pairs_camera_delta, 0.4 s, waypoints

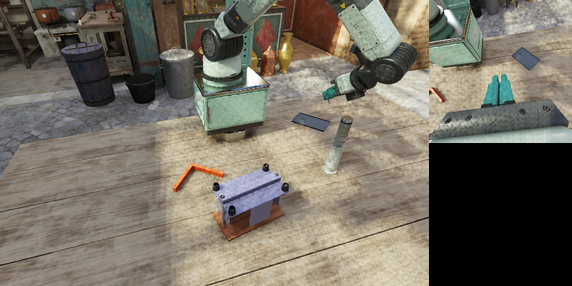R 370 -157 788, -23 13 96, 94 -22 25, 6. Camera 618, -3 -80 -60

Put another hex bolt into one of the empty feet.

position x=-38 y=+32 z=-63 rotation rx=+9.9 ry=+17.7 rz=+14.7 grip=-6
